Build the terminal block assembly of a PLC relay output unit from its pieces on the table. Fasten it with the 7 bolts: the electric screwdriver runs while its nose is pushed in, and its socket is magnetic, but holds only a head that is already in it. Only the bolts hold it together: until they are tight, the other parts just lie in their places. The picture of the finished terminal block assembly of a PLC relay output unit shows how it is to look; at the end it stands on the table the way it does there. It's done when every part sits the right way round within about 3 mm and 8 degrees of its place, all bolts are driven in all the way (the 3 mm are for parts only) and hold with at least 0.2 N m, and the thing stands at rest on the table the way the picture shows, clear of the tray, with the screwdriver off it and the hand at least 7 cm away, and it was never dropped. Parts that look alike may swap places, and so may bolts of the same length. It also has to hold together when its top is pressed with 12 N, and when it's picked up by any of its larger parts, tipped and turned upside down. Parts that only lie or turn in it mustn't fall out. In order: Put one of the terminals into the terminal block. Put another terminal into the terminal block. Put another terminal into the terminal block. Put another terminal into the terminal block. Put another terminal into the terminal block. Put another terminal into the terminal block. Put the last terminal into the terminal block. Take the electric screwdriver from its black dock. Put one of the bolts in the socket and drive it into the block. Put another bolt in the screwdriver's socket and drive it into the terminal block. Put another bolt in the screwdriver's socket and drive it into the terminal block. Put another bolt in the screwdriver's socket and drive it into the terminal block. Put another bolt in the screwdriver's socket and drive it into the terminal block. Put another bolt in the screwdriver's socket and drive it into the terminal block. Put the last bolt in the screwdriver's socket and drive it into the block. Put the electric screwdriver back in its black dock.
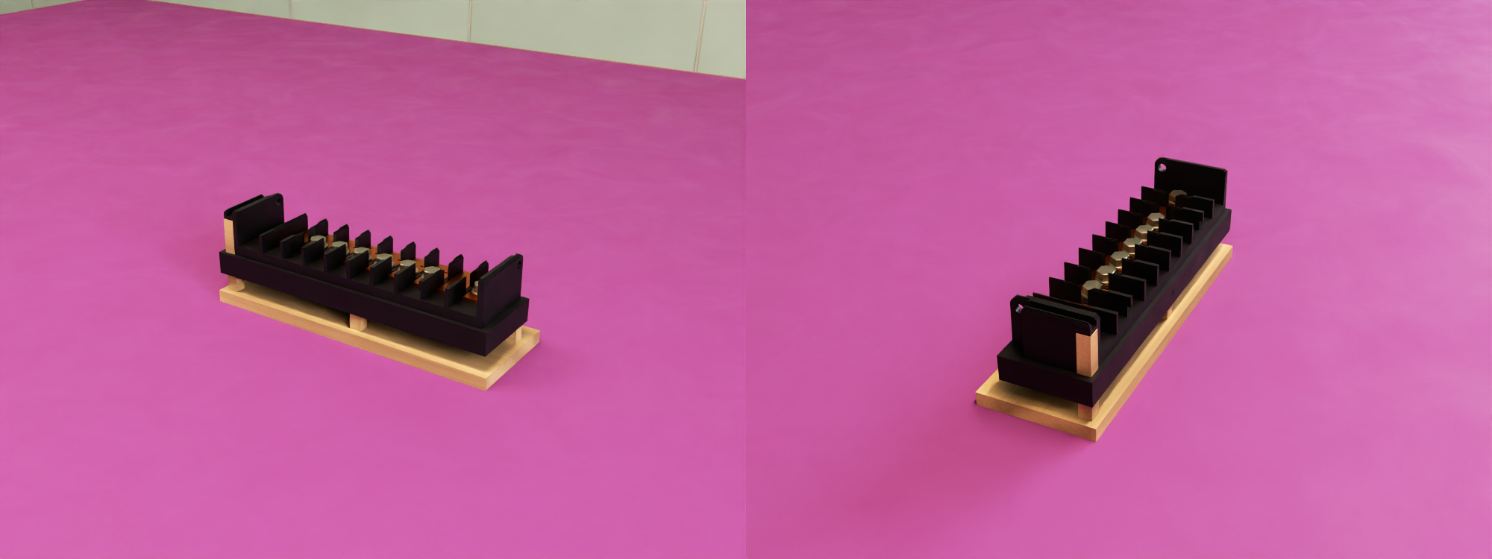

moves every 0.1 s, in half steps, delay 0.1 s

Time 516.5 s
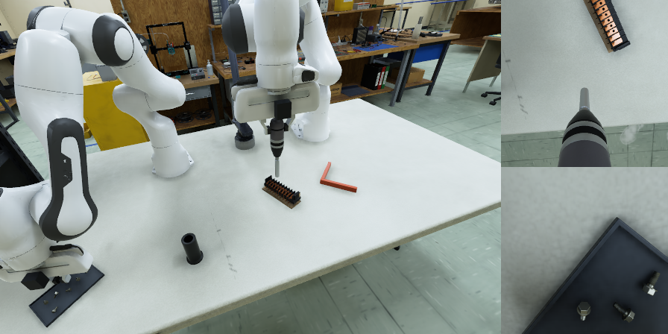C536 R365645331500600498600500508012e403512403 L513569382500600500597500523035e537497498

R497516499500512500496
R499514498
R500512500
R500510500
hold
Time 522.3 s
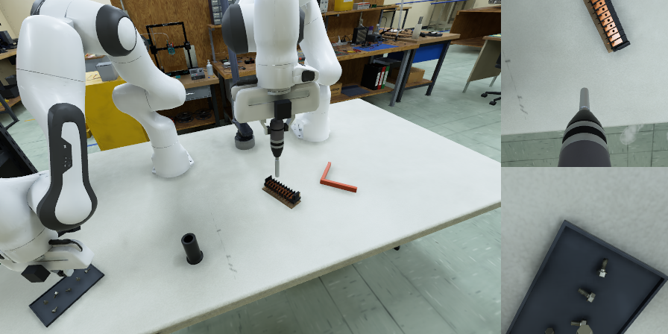C536 R374636334508600501599492495003e405504411 L513569382500600500597500523035e537497498

R601462534515526474500
R601466534518526475500
R604468535518524475500
R603472538518524475500
R605474536519524474500
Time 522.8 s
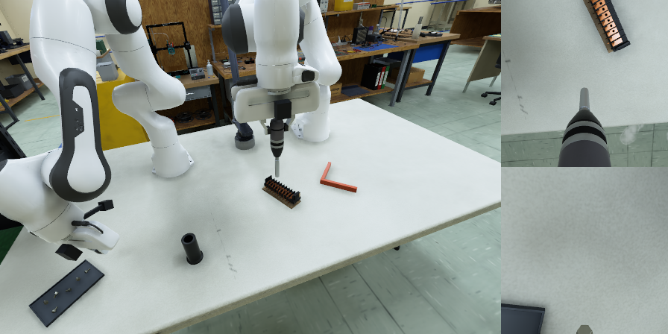C536 R401627343531595509591473469003e406497422 L513569382500600500597500523035e537497498

R607478537522524475500
R606482538523524476500
R606482538523524476500
R606484538525522475500
R606486538526522477500
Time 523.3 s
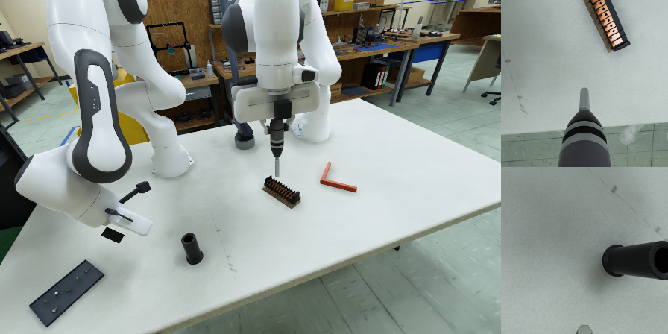C536 R429621353553583517574464443003e409494427 L513569382500600500597500523035e537497498

R605488536527520476500
R605490536527520476500
R606494538529520478500
R609496539530518479500 L500500500
R606498538531516478500 L500506500
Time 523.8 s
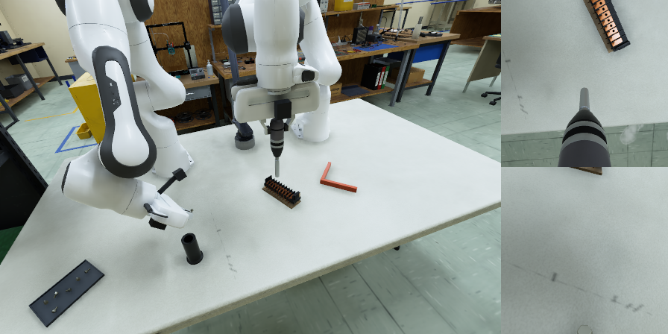C536 R457619363572565524554468422003e413495427 L513569382500600500597500523035e537497498

R604500535531516478500 L500510500
R604504535531516478500e536518478 L500512500
R606508538532514480500 L500510500
R603514538534512479500 L500510500
R599516535532510480500 L500510500
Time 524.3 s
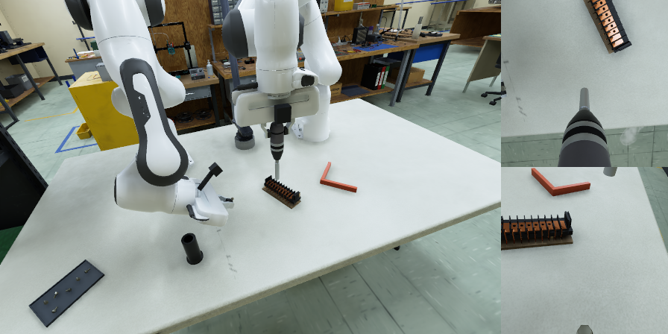C536 R485619372586543529538485409003e422500421 L513572382500600500597500523035e536498498

R594514534529508482500 L500510500
R583508529520506487500 L500510500
R570506522512504493500 L500510500
R558500518 L500510500
R547498516502502499500 L500510500
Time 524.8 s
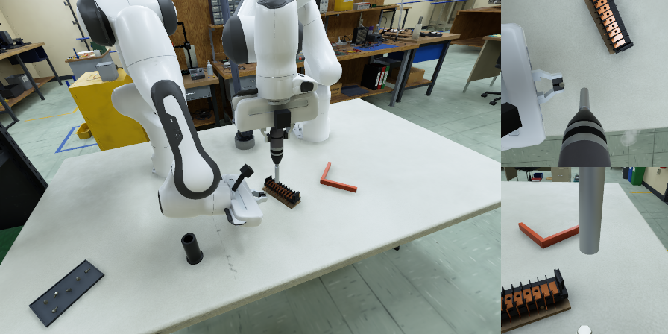C536 R508622380591527531532500405003e429505417 L513576382500600500597500523035e535498497

R532496511 L500508500
R515500505
R503500501
hold
hold
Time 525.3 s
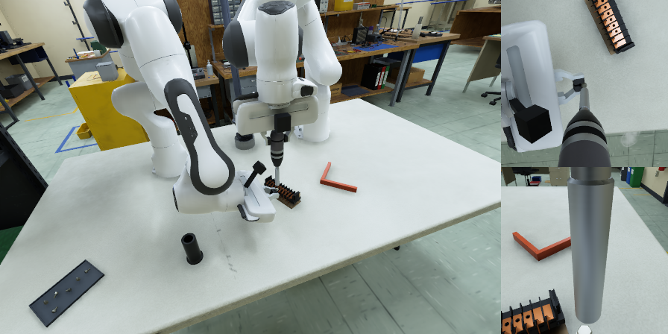C536 R512621382591527531532500405003e431506417 L513577382500600500597500523035e535499497

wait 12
L500500500
L499506503
L499514503
L498516501
L500514500
L500508500
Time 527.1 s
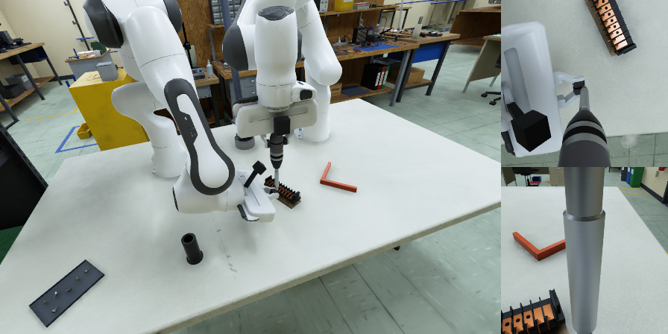C536 R512621382591527531532500405003e431505417 L512580382500600500597500523035e533499497

L500506500
hold
hold
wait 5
L500500500500502500500
L500500500500510500500e510496496
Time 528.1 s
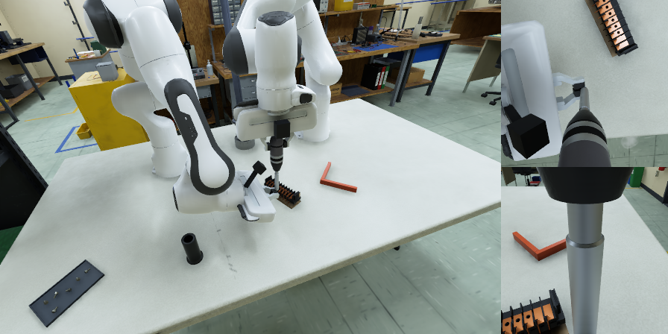C536 R512621382591527531532500405003e431506417 L512582382500600500597500523035e533500497

L502500499500518500500
L503500501500522500500
L501500502500526500500
L499500503500530500500
L498500501500532500500
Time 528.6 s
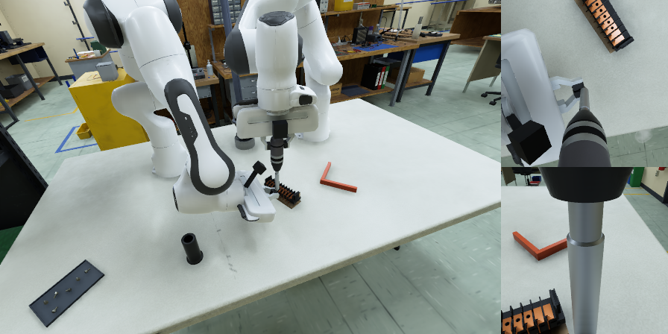C536 R512621382591527531532500405003e431506417 L513582382500600500600500500035e536498496

L499500498500534500500
L499500498500536500500
L501500497500538500500
R500498500 L502500499500540500500
L502500499500542500500
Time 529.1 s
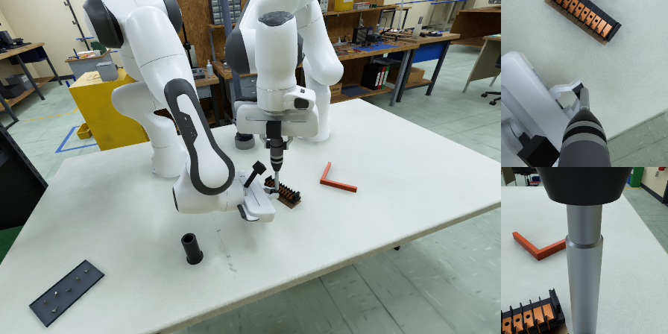C536 R512621382591527531532500405003e431506417 L512582382500600500595500469035e537498495

L502500499498546501500e518494496
L500500500498548501500
L500496500500548500500
L500496500500548500500
L499496498500548500500
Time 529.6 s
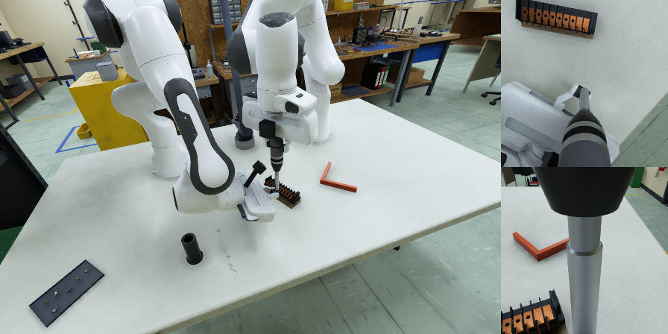C536 R512621382591527531532500405002e431505418 L513582382500600500572500431035e541497494

L499496498500548500500
L499498498500538500500
L500498500498508501500
L500500500498488501500
L500500500500498500500e506498499
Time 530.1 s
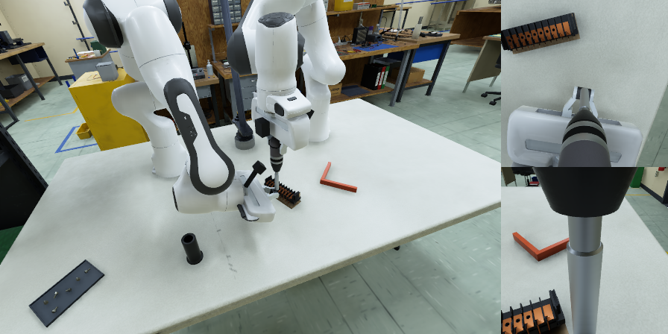C536 R512621382591527531532500405002e431505417 L513582382500600500553500415035e541496494

L500500500500510500500
L500498500500504500500
L500498500500494500500
hold
hold
